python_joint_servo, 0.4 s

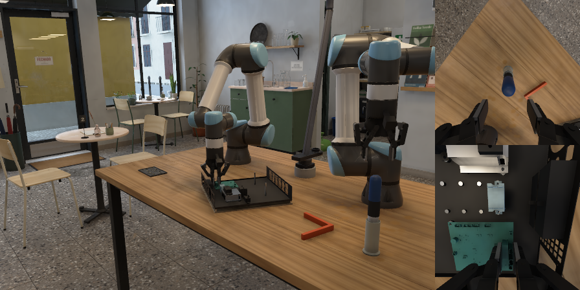R joints 20 13 124 137 90 -43, 446 -134 50, 0 0 -100, 89 -45 0, 15. L joints -43 -11 106 96 90 0, 453 601 300, 0 0 -100, 68 -73 0, 60. Camera 1423 1109 567, -61 -76 -22, -78 63 -3
right.servo_j([0.355, 0.222, 2.169, 2.391, 1.570, -0.743])
right.gripper.move(0.015)
left.servo_j([-0.744, -0.185, 1.859, 1.671, 1.573, 0.002])
left.gripper.move(0.060)

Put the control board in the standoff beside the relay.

right.gripper.move(0.030)
